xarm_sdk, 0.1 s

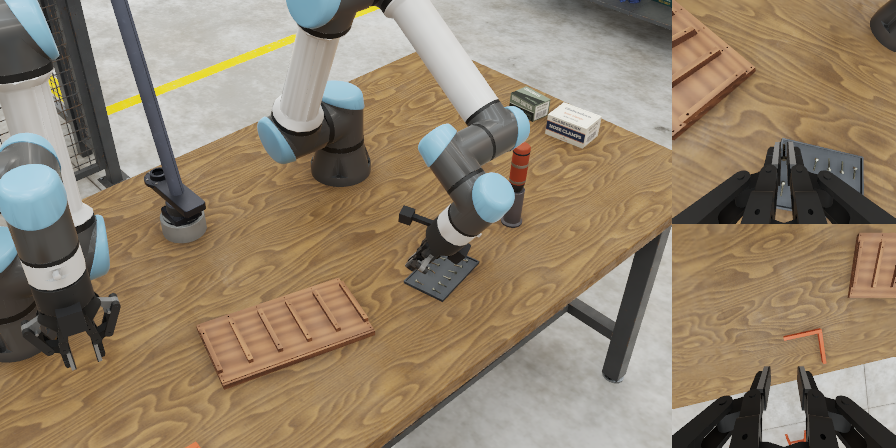R 481 -420 301, 1 0 -100, 27 96 0, 30. L 492 250 81, -54 -9 -84, -40 90 16, 6. Camera 1312 -626 1140, -60 49 -63, 65 76 -2
right.set_servo_cartesian([481.1, -420.1, 301.0, -179.9, 0.5, 164.2])
right.set_gripper_position(299)
left.set_servo_cartesian([492.5, 249.7, 81.3, 169.3, -31.4, -150.5])
left.set_gripper_position(62)

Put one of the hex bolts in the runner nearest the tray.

right.set_servo_cartesian([480.9, -420.0, 301.1, -179.9, 0.5, 164.2])
left.set_servo_cartesian([491.5, 218.9, 88.3, 167.2, -19.1, -142.1])
left.set_gripper_position(48)
